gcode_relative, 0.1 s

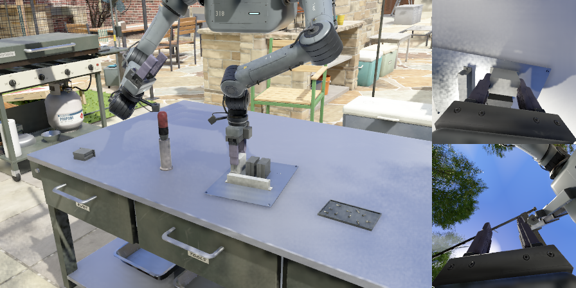R 455 -97 407, -13 65 75, -99 -15 -4, 54. L 296 92 57, -1 0 -100, -100 -4 1, 55. Base. Camera 1455 645 601, -82 -45 -36, -47 88 -3

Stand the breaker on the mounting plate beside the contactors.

T2 G91 G1 X-0.1 Y0.1 Z-1.3 A-0.4 B-0.3 C0.0 S40.3
